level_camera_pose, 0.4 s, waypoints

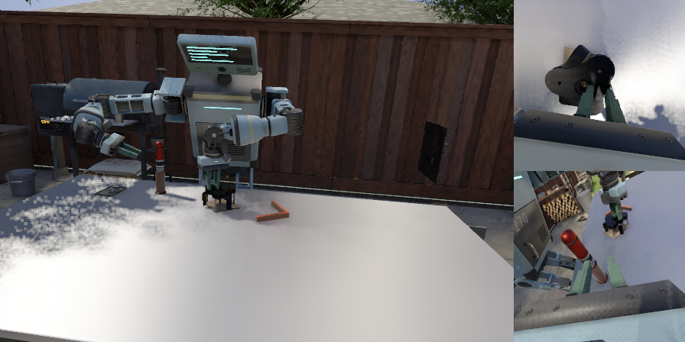R -475 339 1344, 92 39 6, 0 17 -99, 28. L -151 433 1256, 0 100 0, -86 0 -50, 22. Base. Camera 522, 1 28 96, 100 -5 0
R381585586592539506500517401028 L462608564500600500414500450022 B500500500

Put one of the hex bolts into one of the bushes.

R376591587591542507502514401028 L463600564
